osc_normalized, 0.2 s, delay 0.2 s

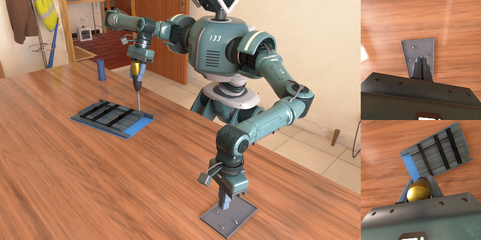R 366 -144 195, 33 3 -94, 9 -100 0, 37. L 532 477 59, 0 -1 -100, -28 -96 1, 2. Base. Camera 1020 808 647, -60 -63 -50, -73 69 2

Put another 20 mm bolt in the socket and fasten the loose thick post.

[0.023, 0.005, 0.157, 0.000, 0.002, -0.114, 1.00, -0.124, -0.215, 0.026, -0.156, -0.006, -0.138, 1.00, 0.000, 0.000, 0.000]
